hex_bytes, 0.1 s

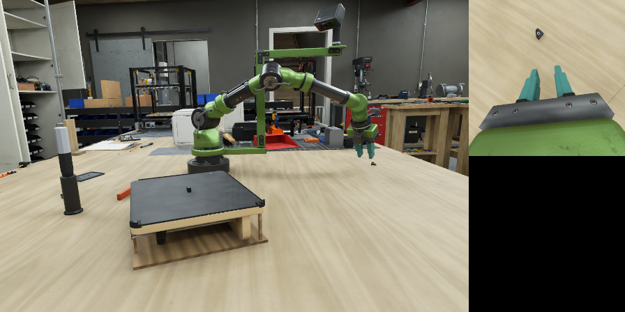R 491 235 1082, 32 89 33, 68 2 -73, 32. Camera 301, -1 20 98, 100 3 0

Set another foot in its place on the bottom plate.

8EF7E58977E0850824A9E
